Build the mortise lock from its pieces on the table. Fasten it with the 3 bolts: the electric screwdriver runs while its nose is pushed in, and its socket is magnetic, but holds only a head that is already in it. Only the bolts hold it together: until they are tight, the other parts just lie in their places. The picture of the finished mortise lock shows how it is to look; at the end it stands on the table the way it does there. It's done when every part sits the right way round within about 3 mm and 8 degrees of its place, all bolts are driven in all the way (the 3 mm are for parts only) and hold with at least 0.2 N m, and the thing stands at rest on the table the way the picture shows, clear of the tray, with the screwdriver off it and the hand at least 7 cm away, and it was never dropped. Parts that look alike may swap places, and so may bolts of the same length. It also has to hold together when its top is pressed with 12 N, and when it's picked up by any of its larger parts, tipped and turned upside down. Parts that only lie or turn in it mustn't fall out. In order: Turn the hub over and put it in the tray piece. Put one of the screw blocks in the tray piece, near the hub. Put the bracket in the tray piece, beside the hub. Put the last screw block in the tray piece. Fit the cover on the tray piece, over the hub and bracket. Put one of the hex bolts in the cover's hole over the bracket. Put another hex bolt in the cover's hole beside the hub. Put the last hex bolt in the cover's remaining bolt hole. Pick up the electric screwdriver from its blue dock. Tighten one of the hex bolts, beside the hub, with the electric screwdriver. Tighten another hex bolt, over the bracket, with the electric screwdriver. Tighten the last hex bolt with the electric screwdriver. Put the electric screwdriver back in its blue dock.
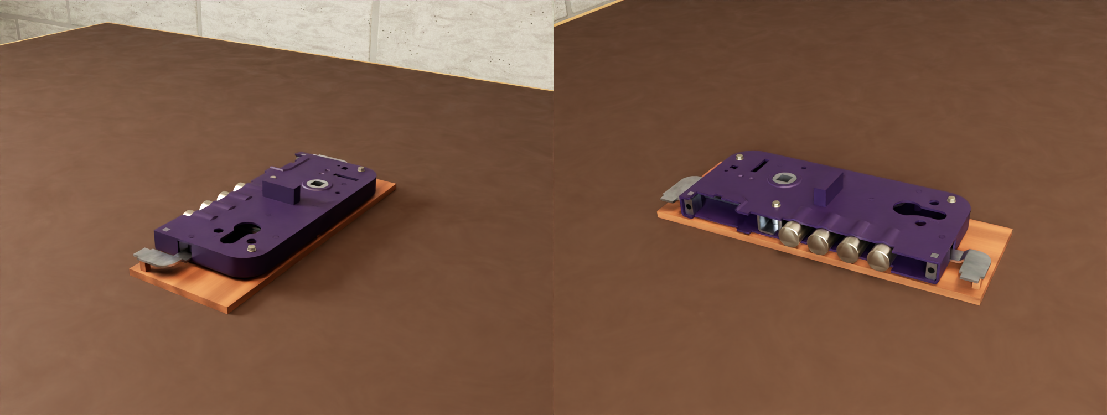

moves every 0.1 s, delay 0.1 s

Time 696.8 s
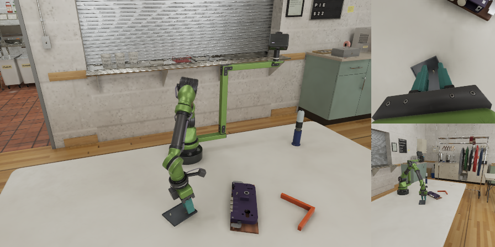C524 R500678447523597511542500409026e502572499

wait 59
R500500500500500500495
hold
hold
R500500500500500500495
hold
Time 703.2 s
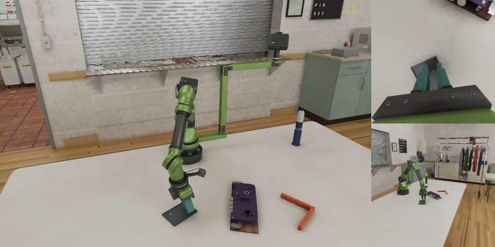C524 R500678447523597511542500409016e502572499

R500500500500500500496
hold
hold
hold
R500503500500501500500
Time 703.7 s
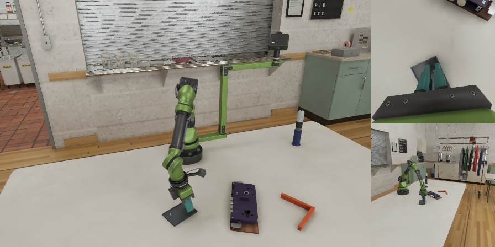C524 R500678447523597511542500409012e502572499

R500506500500503500500
R499507500500504500500
R499506499500503500500
R500505499500502500500
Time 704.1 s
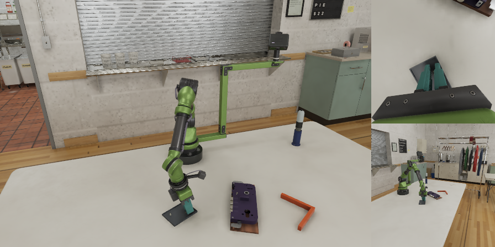C524 R499680447523597510538501408012e502573498

R500504500500501500497
R500503500500500500505
hold
hold
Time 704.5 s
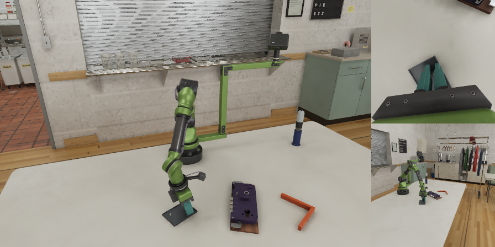C524 R500681447524597510537500407009e502574497

R499502502500500500505
hold
R500502501501500500505
R500502501
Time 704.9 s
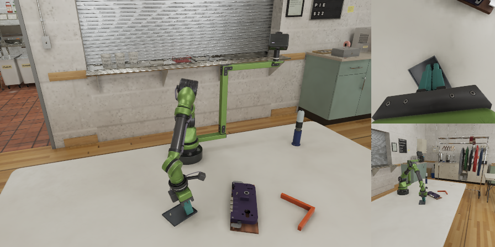C524 R499681447524597510537500407006e501574497

hold
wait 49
R500500501
R500496501
R502489501
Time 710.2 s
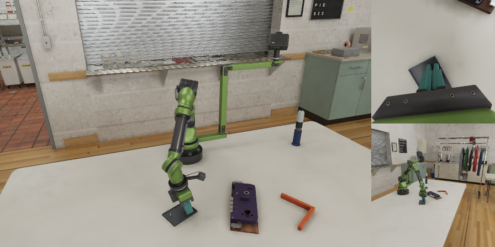C524 R499681447524597510537501407006e501574498

R507481503499502498500
R515479506498504494500
R527485510498507489500
R537491514498510485500
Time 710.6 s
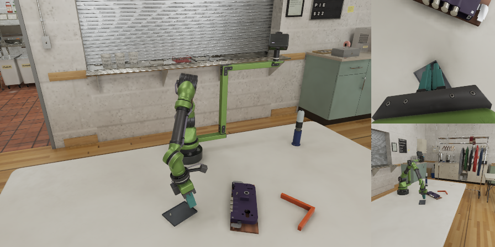C524 R506673450532594506532495405006e501568504

R543495518498512481500
R545498519498512480500
R545498519498512479500
R545497520499512479500
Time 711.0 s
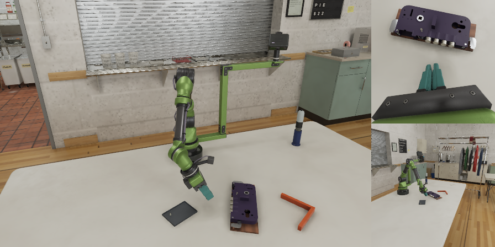C524 R523672457555583497514487402006e499565508

R546497521500511478500
R546497521501510478500
R546496521502509477500
R545495520502508477500
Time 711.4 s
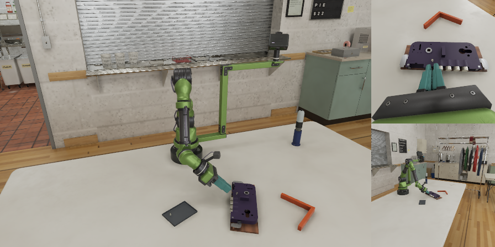C524 R546670468580558486491488401006e496566507

R543495519502508477500
R539495518503507479500
R533498515503505482500
R526501512502503486500
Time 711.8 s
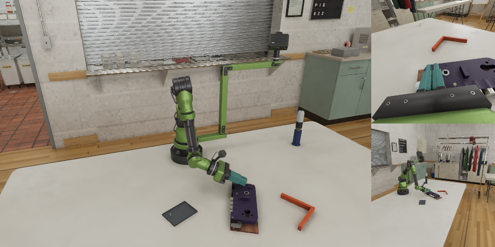C524 R563669476593532479479497402006e496574497

R515502507501502492500
R507502503501501496500
hold
hold
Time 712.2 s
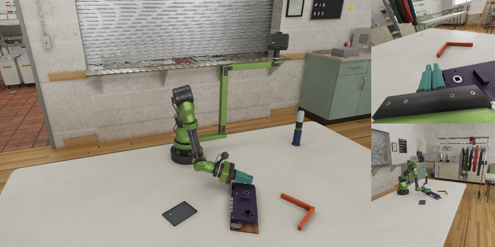C524 R567669478594524478477501403006e496579492

hold
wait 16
R501502500500500501500
R501505499
R501505499
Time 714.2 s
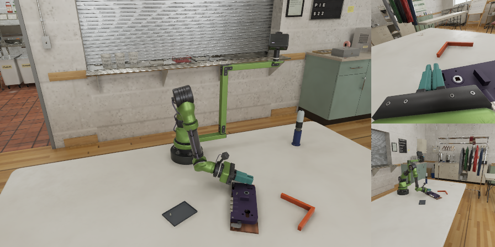C524 R567670478594525478477500403006e497580492

R500504500
R500503500
R500502500
R500502500
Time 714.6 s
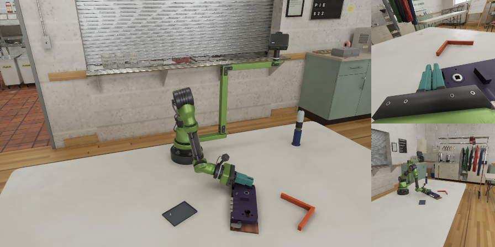C524 R567672478594525478477500403006e497581491

hold
hold
hold
hold
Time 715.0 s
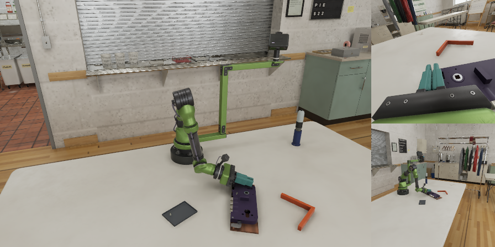C524 R567672478594525478477500403006e496582491

hold
Re508498501
hold
hold
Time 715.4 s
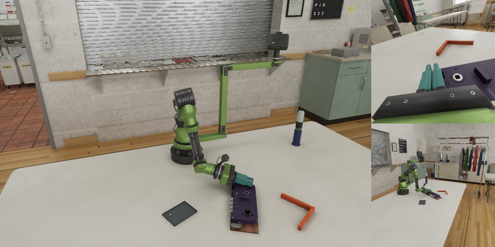C524 R567672478594525478477500403006e498581491

hold
R499501501
hold
R499501501500500500500
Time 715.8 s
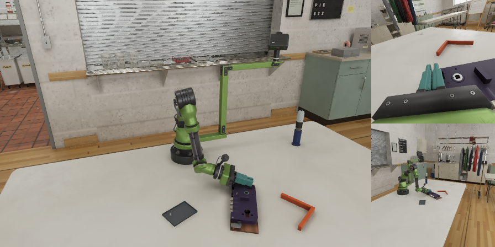C524 R567672478594525478477500403006e498581491

R499501501
hold
hold
R500501500
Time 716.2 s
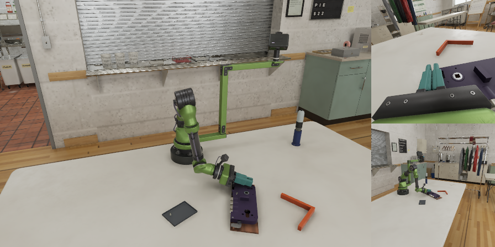C524 R567672478594525478477500403006e498582491

R501501499
hold
hold
hold
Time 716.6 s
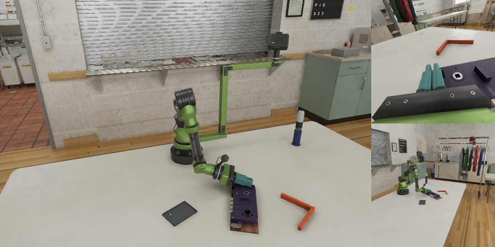C524 R567672478594525478477500403006e498582491

hold
Re505500500
hold
hold
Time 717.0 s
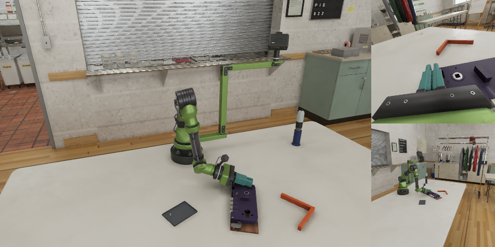C524 R567672478594525478477500403006e499581491

R500500500
R500499500500500500515
R500499501500500501507
hold
hold
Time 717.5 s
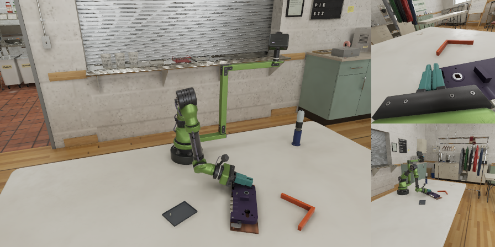C524 R567672478594526478477500403006e500581491

hold
R500498500
R500496500500500500509
R500492500
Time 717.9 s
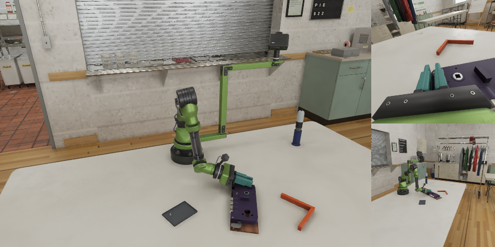C524 R567671478594526478477500403013e500580492

R501489500
R501489500
R500490500
R500493500
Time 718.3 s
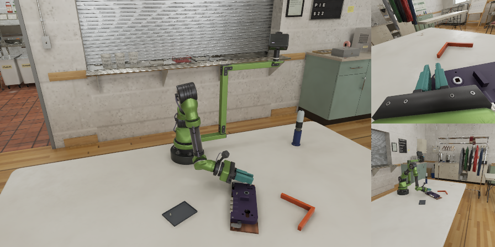C524 R567667478594526478477500403022e500575496

hold
R500500500
hold
hold
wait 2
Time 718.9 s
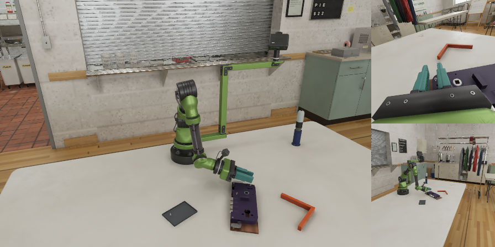C524 R567666478594526478477500403022e500575496

hold
hold
Re507500500
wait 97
R499498499
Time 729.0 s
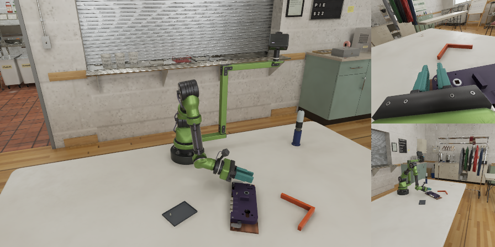C524 R567666478594526478477500403022e502575497

R496496499501500501504
R487497495504501505500
R476499491508502510500
R465501485511503514500
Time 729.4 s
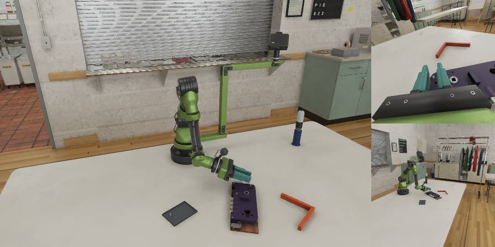C524 R561665476591534478476504403026e501569502

R457504481513504517500
R453505478514505519500
R451505478514506520500
R451506479514507520500
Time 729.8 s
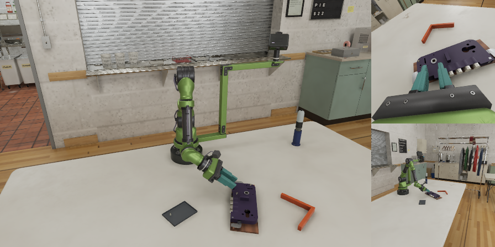C524 R541667467577562482466515407026e499562512

R451507479513508520500
R451507480513509520500
R450507482512509520500
R450506482511509520500
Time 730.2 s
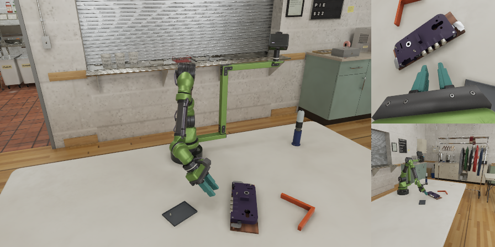C524 R522669459556582487452519414026e500561514

R450505482510510520500
R450505481510511521500
R451505481509511521500
R453506482507510520500
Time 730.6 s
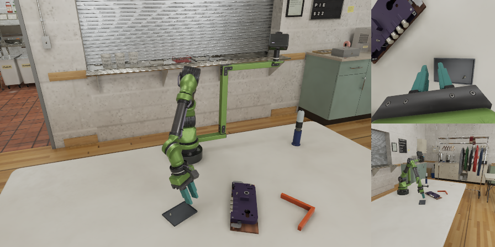C524 R498672449523597495433512427026e506566508

R457507484506509519500
R469510489504507514500
R482513493502504508500
R491513497501502504500
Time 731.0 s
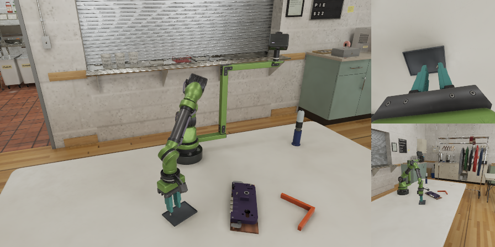C524 R484676444502600499424501435026e510572500

R496510499
R499506500
hold
hold
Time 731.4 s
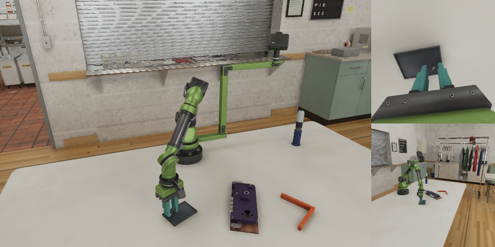C524 R482678443500600500424500435026e510574499

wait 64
R500500500500500500495
hold
hold
hold
R500500500500500500495
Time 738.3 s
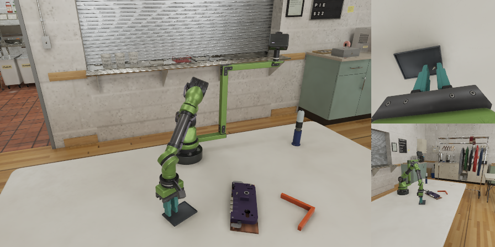C524 R483679443500600500424500435021e510574499

hold
hold
R498504501501503501500
R497508502501506501500
R498508502501505500500
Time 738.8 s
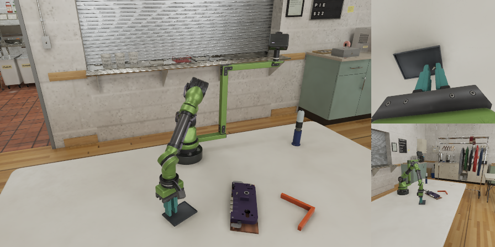C524 R482679443500600500423500437016e511574498

R499505502500503500495
R500503500
R500501500
hold
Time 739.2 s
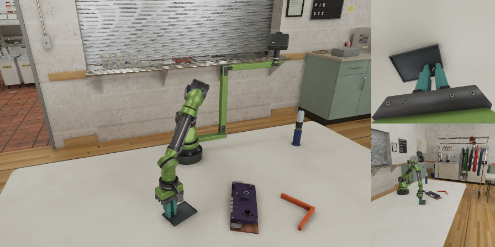C524 R482682444499600501419500441011e511576497

R500500500500500500497
hold
R500500500500500500497
hold
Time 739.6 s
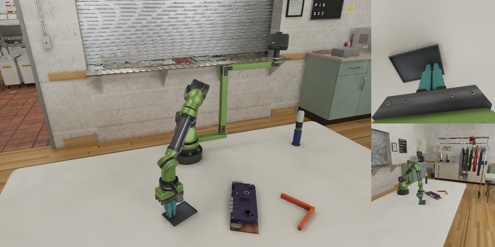C524 R482682444499600501419500441006e511576497

hold
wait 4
Re508504498
hold
hold
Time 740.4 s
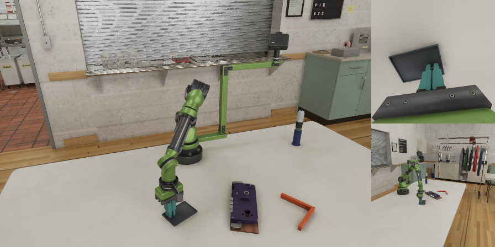C524 R482682444499600501419500441006e513576497

hold
hold
R502499502
R504499504
R505499504
